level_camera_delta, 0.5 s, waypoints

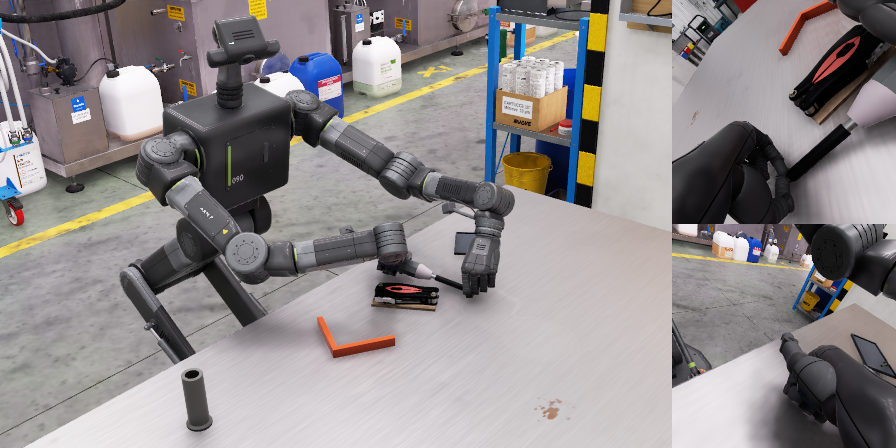R 53 977 1710, -20 96 21, 33 -13 94, 0, tips 55 100 78, 21 41 78, 5 39 78, -11 38 77, -29 51 80. L 257 976 1609, 0 100 0, 42 0 91, 0, tips 15 -38 106, 19 -51 107, 7 -45 63, -10 -43 56, -22 -42 51. Base. Camera 973, -2 44 90, 100 5 0

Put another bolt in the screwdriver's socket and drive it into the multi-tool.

R503499499500501501500t501500500i500501498m500502496r500500496l500500499 L498503500500500500500t505494498i501504497m500500500r500500500l500500500 B500500500
